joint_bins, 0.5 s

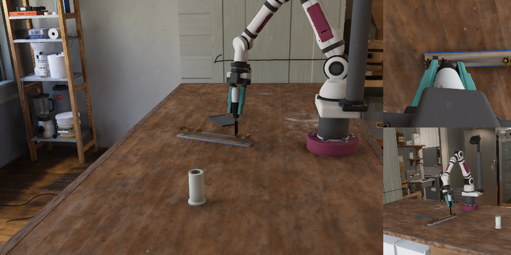R joints 14 20 122 13 45 -111, 341 -18 128, 10 25 -96, 92 -40 -1, 30. Camera 206 1356 516, 20 -93 -31, -98 -20 -4

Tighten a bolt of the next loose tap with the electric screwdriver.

128 127 125 125 132 121 0
